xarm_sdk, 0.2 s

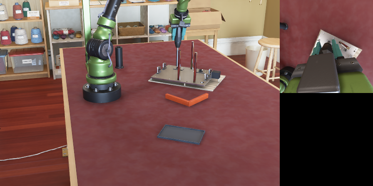R 419 225 190, 2 38 -93, 100 -7 -1, 37. Camera -162 -1522 617, 20 91 -37, 98 -22 -1
arm.set_servo_cartesian([419.1, 225.0, 190.1, -179.6, -22.3, 85.7])
arm.set_gripper_position(334)

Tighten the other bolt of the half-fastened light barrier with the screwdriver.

arm.set_servo_cartesian([419.0, 225.1, 189.1, -179.6, -22.2, 85.7])
arm.set_gripper_position(185)
